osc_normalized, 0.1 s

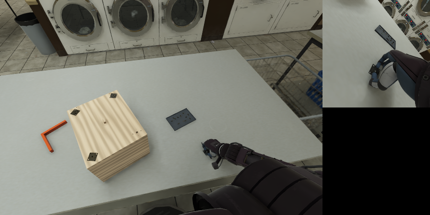R 289 -372 -2, 0 0 -100, 100 0 0, 9, tips 15 25 90, 15 54 91, 5 38 53, -9 36 47, -18 35 43. Base. Head -26 51. Camera 117 -36 736, 56 -27 -78, -44 -90 0

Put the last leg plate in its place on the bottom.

[0.001, -0.001, 0.026, 0.000, 0.000, 0.000, 1.00, -0.003, -0.006, 0.004, 0.000, 0.000, 0.000, 0.000, 0.000, 0.000, 0.000, 0.000, 0.000, 0.000, 0.000, 0.000, 0.000, 0.000, 0.000, 0.000, 0.000]
